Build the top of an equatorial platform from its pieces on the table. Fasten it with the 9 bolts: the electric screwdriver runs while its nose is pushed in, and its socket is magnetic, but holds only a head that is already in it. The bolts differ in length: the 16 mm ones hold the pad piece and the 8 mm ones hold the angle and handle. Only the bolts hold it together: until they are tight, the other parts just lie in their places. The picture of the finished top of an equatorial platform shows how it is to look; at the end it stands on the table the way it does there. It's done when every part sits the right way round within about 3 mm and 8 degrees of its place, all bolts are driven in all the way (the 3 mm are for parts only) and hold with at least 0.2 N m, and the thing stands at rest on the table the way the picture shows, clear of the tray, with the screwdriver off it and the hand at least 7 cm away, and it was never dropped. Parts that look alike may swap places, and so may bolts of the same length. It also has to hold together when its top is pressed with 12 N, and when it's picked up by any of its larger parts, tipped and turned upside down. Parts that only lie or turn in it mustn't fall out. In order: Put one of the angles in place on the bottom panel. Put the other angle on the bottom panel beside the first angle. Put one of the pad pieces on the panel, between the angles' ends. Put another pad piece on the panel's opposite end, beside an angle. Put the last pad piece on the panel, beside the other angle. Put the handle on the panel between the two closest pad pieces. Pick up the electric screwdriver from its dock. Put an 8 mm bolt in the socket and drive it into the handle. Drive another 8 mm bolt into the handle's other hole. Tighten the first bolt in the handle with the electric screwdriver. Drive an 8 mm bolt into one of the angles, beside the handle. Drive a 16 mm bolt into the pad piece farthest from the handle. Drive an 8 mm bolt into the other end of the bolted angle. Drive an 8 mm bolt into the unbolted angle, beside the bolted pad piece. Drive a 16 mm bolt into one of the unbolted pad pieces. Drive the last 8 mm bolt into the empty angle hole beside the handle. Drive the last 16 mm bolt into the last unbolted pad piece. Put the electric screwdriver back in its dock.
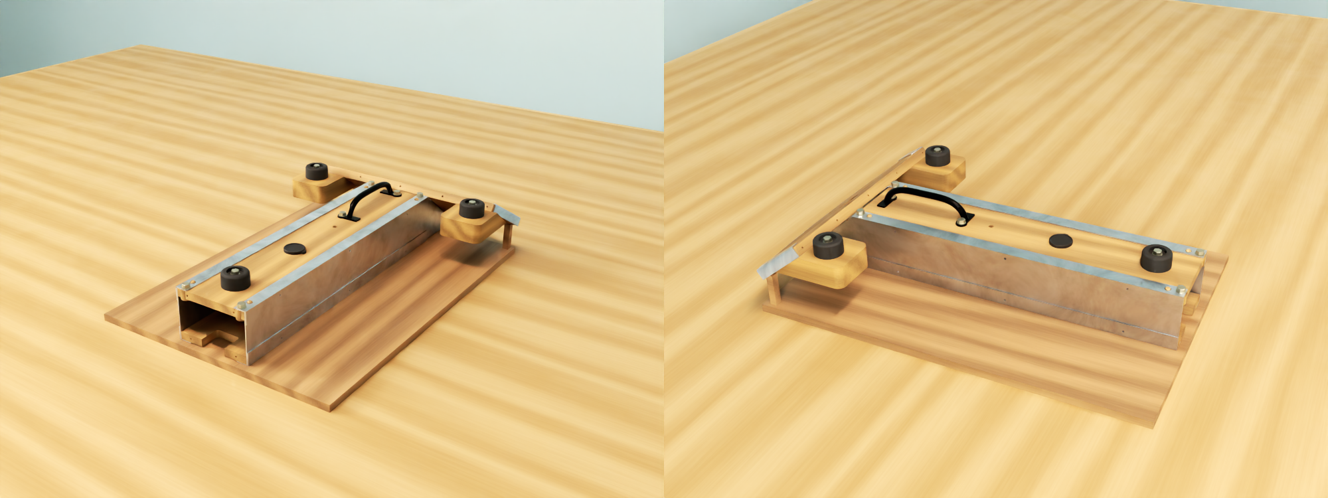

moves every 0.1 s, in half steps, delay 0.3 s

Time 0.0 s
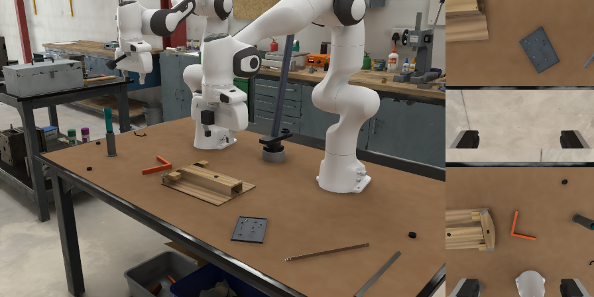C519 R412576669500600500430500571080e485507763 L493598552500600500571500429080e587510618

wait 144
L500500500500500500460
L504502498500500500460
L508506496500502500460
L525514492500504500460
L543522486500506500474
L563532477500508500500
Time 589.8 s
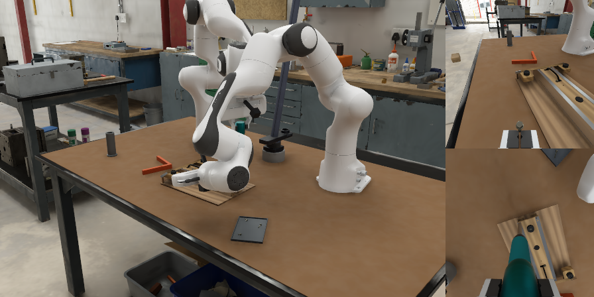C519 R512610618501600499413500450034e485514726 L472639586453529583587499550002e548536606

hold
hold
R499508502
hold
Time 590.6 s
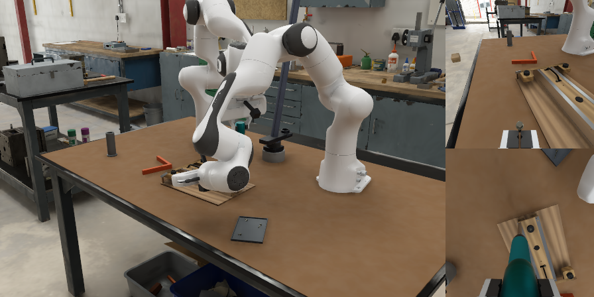C519 R512611618501600499413501450034e485514726 L472639586453529583587499550002e548536606

hold
hold
hold
R500508503
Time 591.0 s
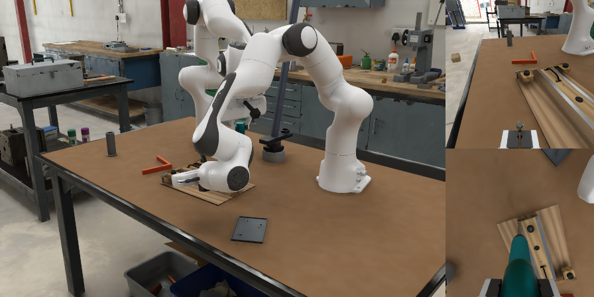C519 R512611618501600499413501450034e485514726 L472639586453529583587499550002e548536606

hold
hold
hold
hold
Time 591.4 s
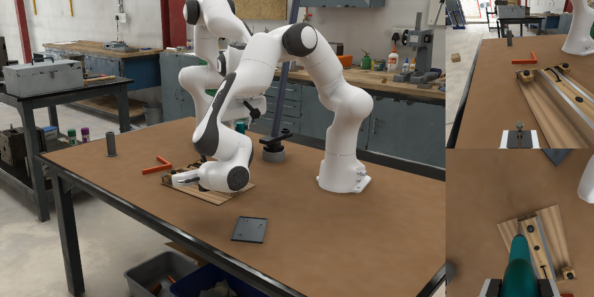C519 R512611618501600498413500450034e485514726 L472639586453529583587499550002e548536606

hold
hold
hold
hold
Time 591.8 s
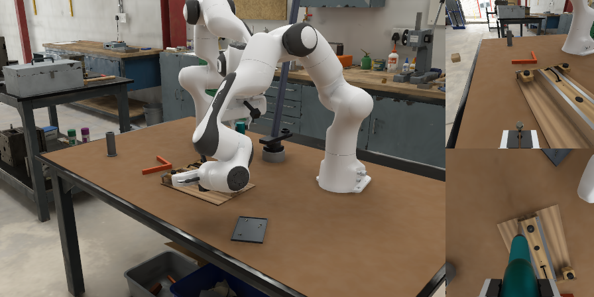C519 R512611618501600498413500450034e485514726 L472639586453529583587499550002e548536606

R500508503
hold
hold
hold
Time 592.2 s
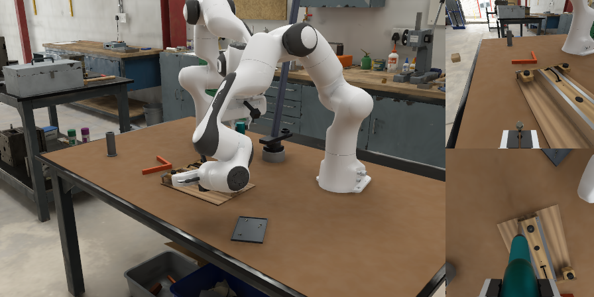C519 R512611618501600498413500450034e485514726 L472639586453529583587499550002e548536606

hold
hold
hold
hold
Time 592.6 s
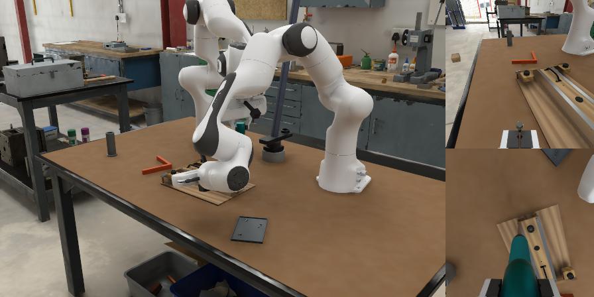C519 R512611618501600498413500450034e485514726 L472639586453529583587499550002e548536606

hold
hold
R500508500
hold
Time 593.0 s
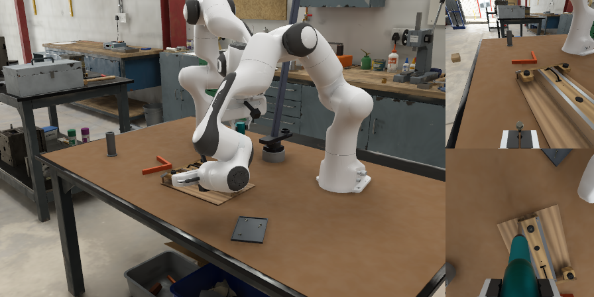C519 R512611618501600498413500450034e485514726 L472639586453529583587499550002e548536606

R500510500
hold
hold
R499508502
hold
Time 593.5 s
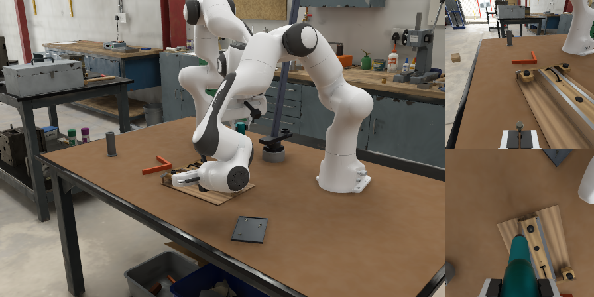C519 R512611618501600498414500449034e485514726 L472639586453529583587499550002e548536606

hold
hold
hold
hold
hold
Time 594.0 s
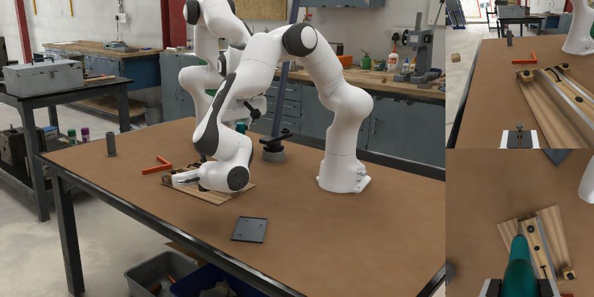C519 R512611618501600498413500450034e485514726 L472639586453529583587499550002e548536606

hold
hold
hold
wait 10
R499506502500498500500
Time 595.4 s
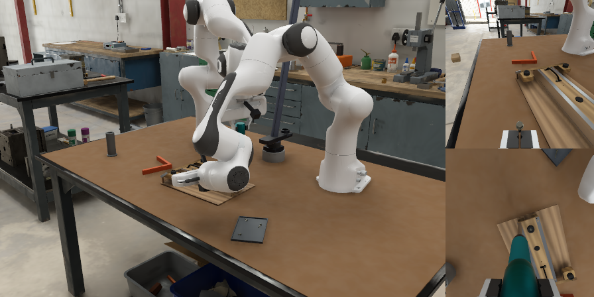C519 R512611618501600498413500450034e485514726 L472639586453529583587499550002e548536606

R500502500500496500500
R500500500500494500500
R500498500500494500500
R496498505497494497500
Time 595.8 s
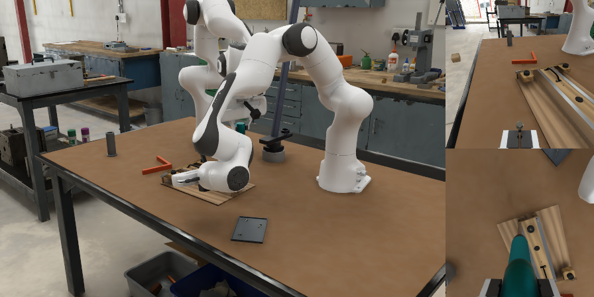C519 R512611618501600498414500450034e485514726 L472639586453529583587499550002e548536606

R490498512494498495500
R482498519489500488500
R475500526486500486500
R473500529486500486500
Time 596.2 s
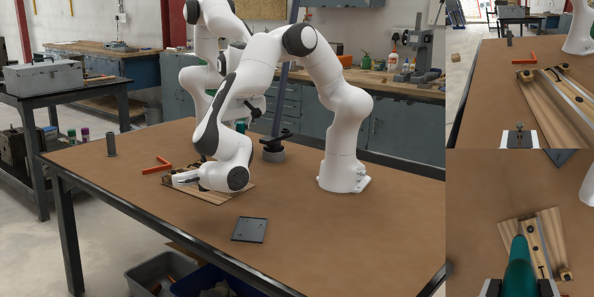C519 R512611618502600498416500446034e485513727 L472639586453529583587499550002e548536606

R473502529487500487500
R473504527490500487500
R475504524489500488500
R481504520492502491500
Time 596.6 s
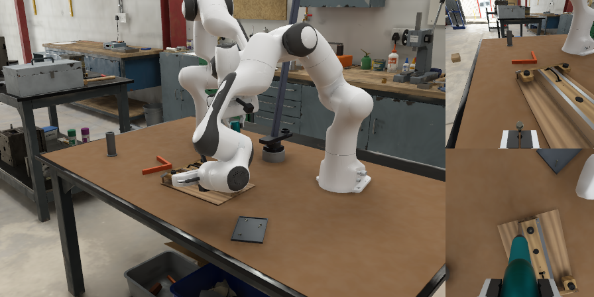C519 R507611623512598487416503445034e483510735 L472639586453528583587499550002e548536606

R486504514494502495500
R490500509498500499500
R493496505
R495492503
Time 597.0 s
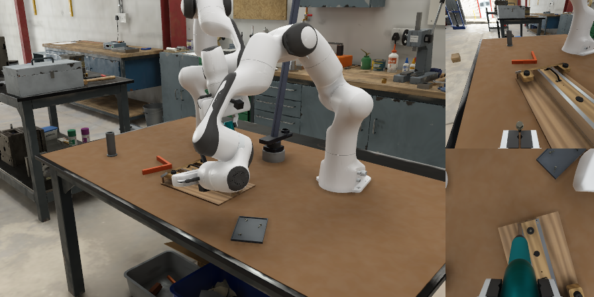C519 R502612628524594476417507445034e482508742 L472639586453529583587499550002e548536606

R496488502
R497484503
R499482502498500499500
R500470500
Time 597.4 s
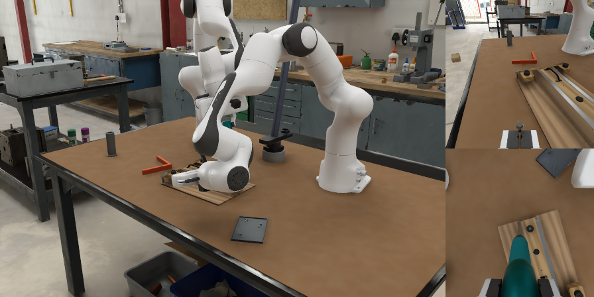C519 R501612629523594477417507445034e481508743 L472639586453529583587499550002e548536606

R500454500
R497434497
R494422495
R487424484502502501500
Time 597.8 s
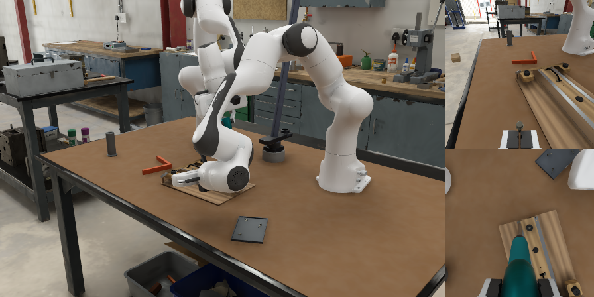C519 R500607630524594476417507445034e481507747 L472639586453528583587499550002e548536606

R476434470505502504500
R459454453509502508500
R446470437511502512500
R436484426513502513500
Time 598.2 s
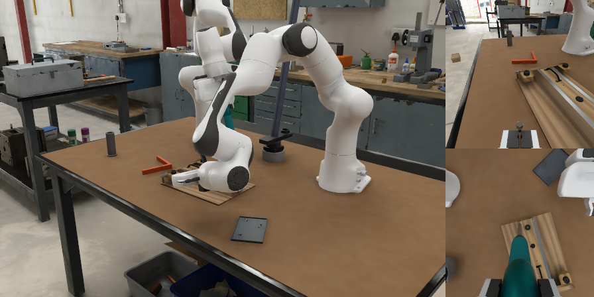C519 R499593628523594476417507445034e481507752 L472639586453529583587499550002e548536606

R433488424513504513500
R432490422513504513500
R435490422513502513500
R438492428511502512500e495538415
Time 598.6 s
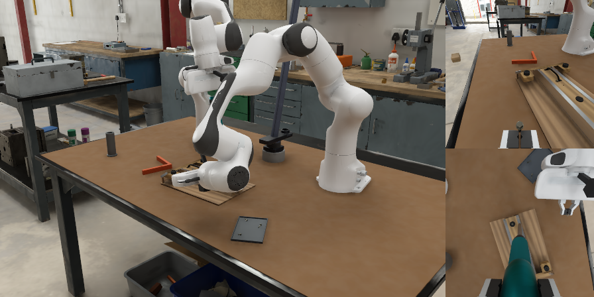C519 R489586616515598484415505447034e479508741 L472639586453529583587499550002e548536606

R443490434509504510500
R458490450508502509500
R474494468505502507500
R487498484
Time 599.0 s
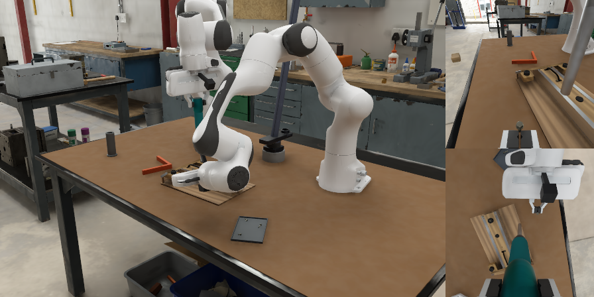C519 R474585600506600494414502449034e477515722 L472639586453529583587499550002e548536606

hold
R498498499500500500500
R502496501
hold
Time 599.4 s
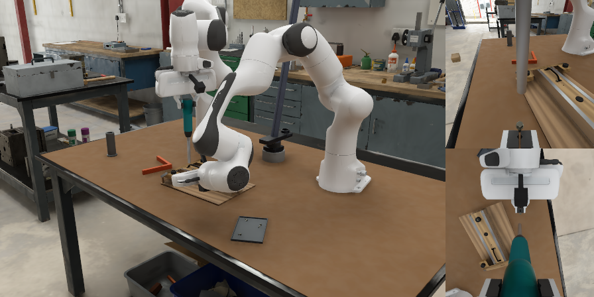C519 R468584592501600499413500451034e477521713 L472639586453529583587499550002e548536606

hold
hold
hold
hold
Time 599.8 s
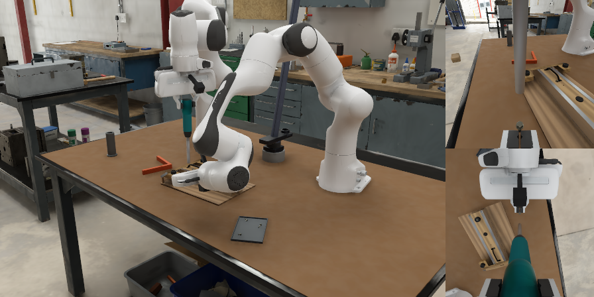C519 R468583592501600499413500451034e476521713 L472639586453529583587499550002e548536606

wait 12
L499500502500500500509
L496500507
L493498515500498500500e497498513
L489494522
L487492528500496500500
L487492525
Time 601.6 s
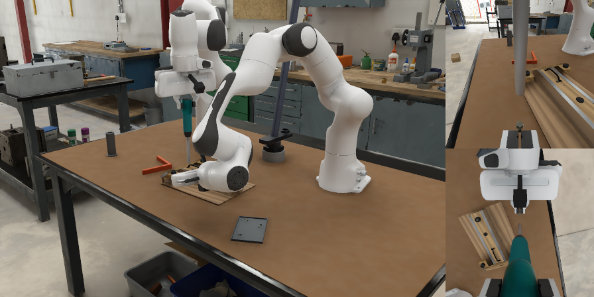C519 R468583592501600499413500451034e476521713 L471639587453528583587499550002e548536606

L491494521
L494496511
L497496503500500500509
hold
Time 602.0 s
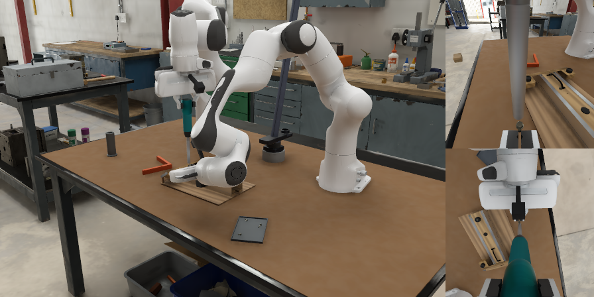C519 R468583592501600499413500451034e476521713 L469637592451528582586499552003e548534609

hold
hold
hold
hold
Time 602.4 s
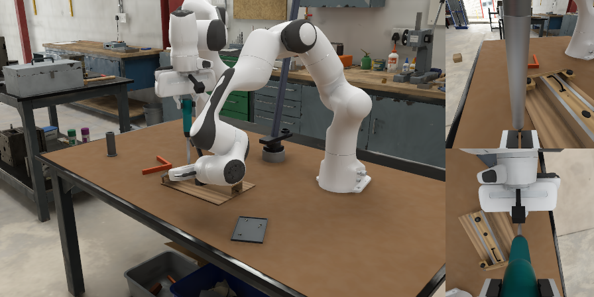C519 R468583592501600499413500451034e476521713 L468637593451528582586499551003e548534610

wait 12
L498500499
L497500500502500501500
hold
L499502502
hold
hold
hold
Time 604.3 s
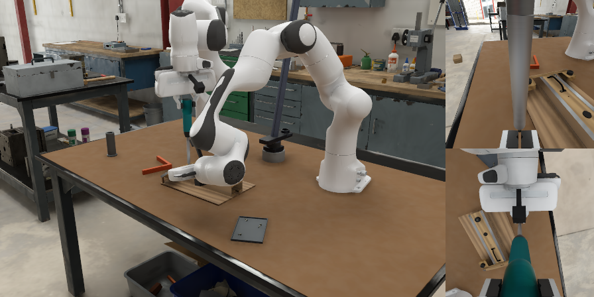C519 R468583592501600499413500451034e476521713 L468637593451528583586499551003e548534610

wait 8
L501500498500498500500
L501498498
L501494498
L500492500
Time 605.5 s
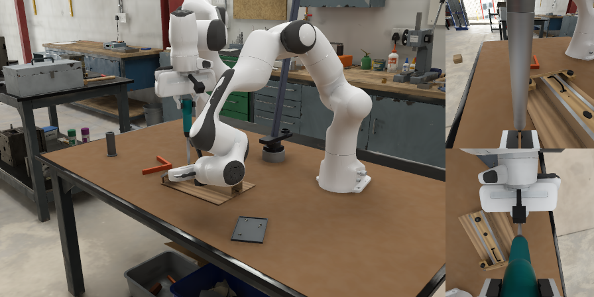C519 R468583592501600499413500451034e476521713 L468637593451528582586499552003e548534610

L500492500
L500494500
L500494500
L500494500
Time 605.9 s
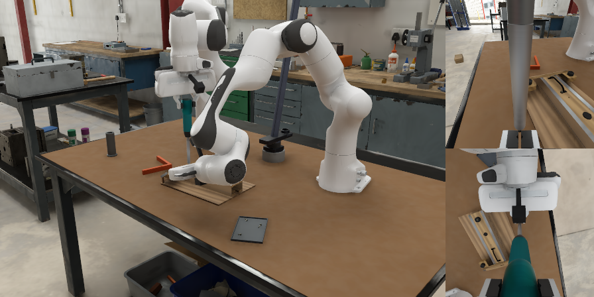C519 R468583592501600499413500451034e476521713 L468636593450528582585499552003e549533610

hold
L500498500506500505500
L499498502515500510500
L499500502521500512500
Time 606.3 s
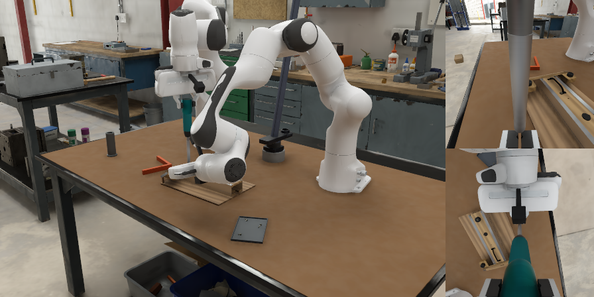C519 R468583592501600499413500451034e476521713 L468635593450528582585499552003e549533610

L499498504523502514500
L500498503523502514500
L500498500523500514500
L498498499518500513500
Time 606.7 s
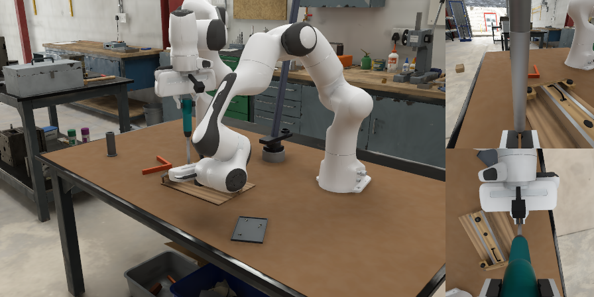C519 R468583593501600499413501451034e476521713 L468635594449513585586500552003e547537606

L500500500
hold
L500498500
hold
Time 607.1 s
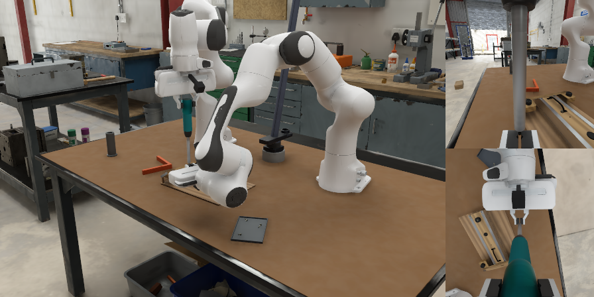C519 R468583592501600498413500451034e476521713 L467635594449498586586500551003e545541602

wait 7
L500500500500500500490
hold
L500498500
L500496500
L500492500
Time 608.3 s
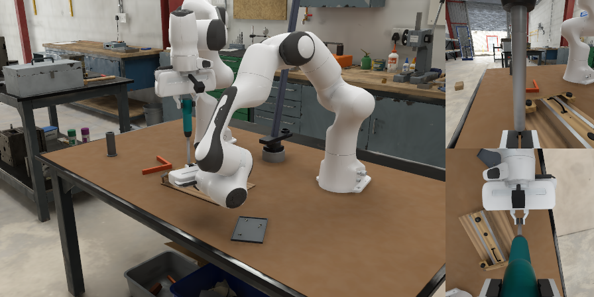C519 R468583592501600498413500451034e476521713 L467635594449499586586500551003e545542602

L500490500
L498490499
hold
hold
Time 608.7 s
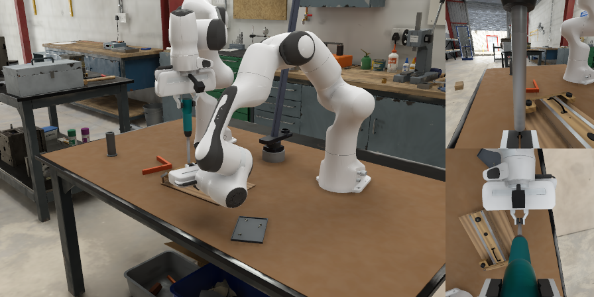C519 R468583592501600498413501450034e476521713 L468634594449499586586500551002e545541602

R500506500 L500496500
L500498500
L500504500
L500508500
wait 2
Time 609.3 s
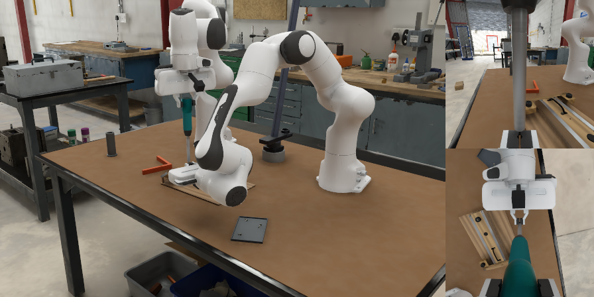C519 R468582592501600498413500451034e476521713 L467633594449499586586500551002e546541602

hold
hold
hold
hold
hold
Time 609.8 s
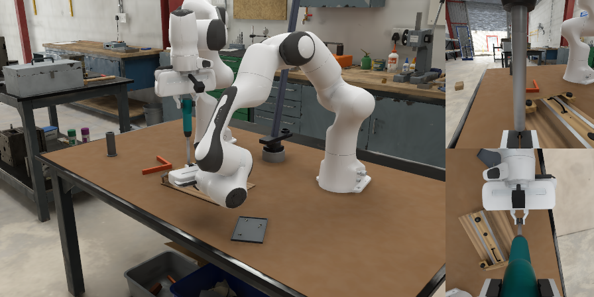C519 R468583592501600498413500451034e476521713 L467634594449499586586500551002e545542601

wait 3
L500500500500500500514
L500502500500500500507
Le493504505
L504504495
L508504491
L515506476
L521508463
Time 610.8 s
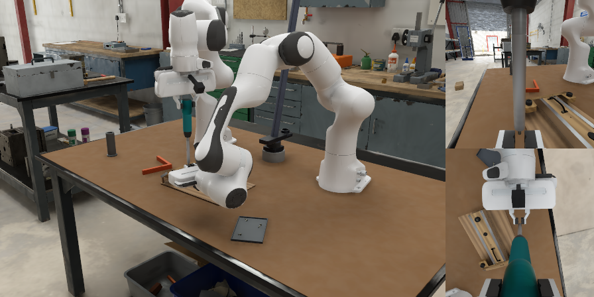C519 R468584592501600499413500451034e476521713 L467635594449499586586500551009e545542602

L527508452
L528508453
L520504467
L510502485
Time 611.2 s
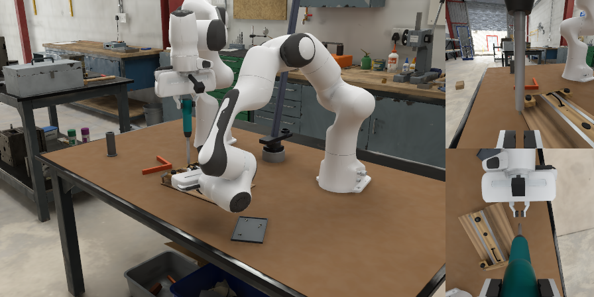C519 R468583592501600499413500451034e476521713 L472636586449499586586500551008e545544598

hold
hold
hold
hold
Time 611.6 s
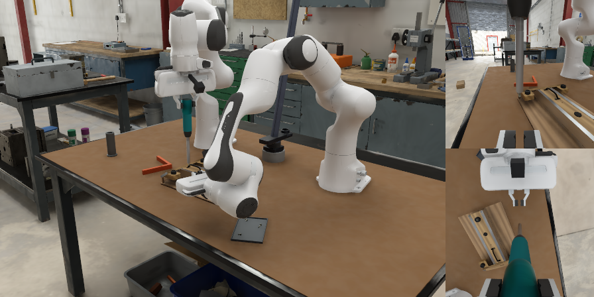C519 R468583592501600499413500451034e476521713 L474637582449499586586500551008e546545596

hold
hold
hold
hold
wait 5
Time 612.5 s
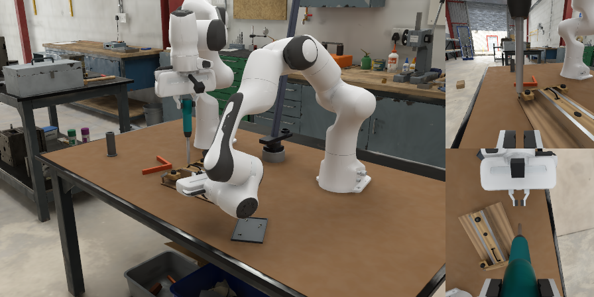C519 R468583592501600499413500451034e476521713 L474637582449499586586500551008e546545596

hold
hold
hold
hold
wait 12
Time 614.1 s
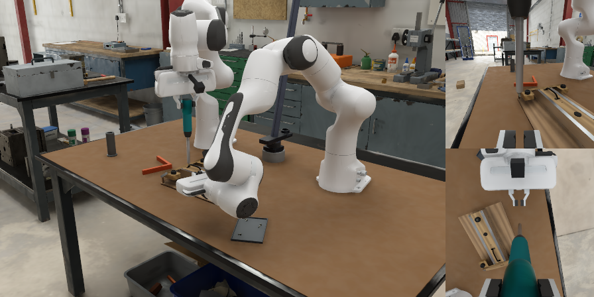C519 R468583592501600499413500451034e476521713 L474637582449499586586500551008e546545596

hold
L501500498
L505500497494500501500
L512502492485500503500
L523502485468500507500
L536504478451498509500e519452537
L550506468435498509500
L559510466427502507500
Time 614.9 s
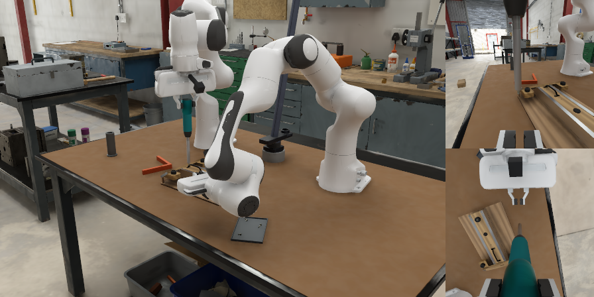C519 R468583592501600499413500451034e476521713 L476637581448504586586505551008e547542598

L564510460421508504500
L564508460419514500500
L564508457421520494500
L564508457425524490500
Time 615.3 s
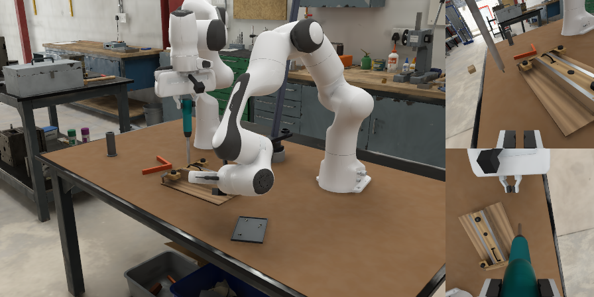C519 R468583592501600499413500451034e476521713 L487639574447539575584534542008e555528607

L563510459429528485500
L563510459433532481500
L567512460437536476500e528480531
L567510460442538473500
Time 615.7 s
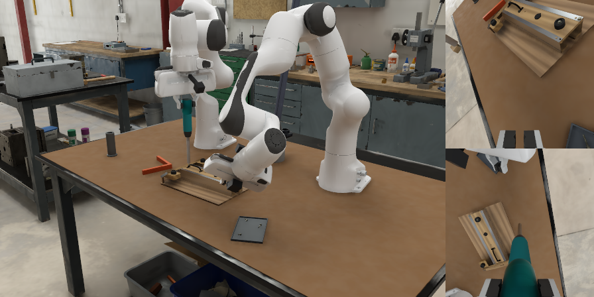C519 R468583592501600499413500451034e476521713 L501641565458576550589545506008e566518615

L562512463449538468500
L554518467456534469500
L542528475468526476500
L528538482477518484500
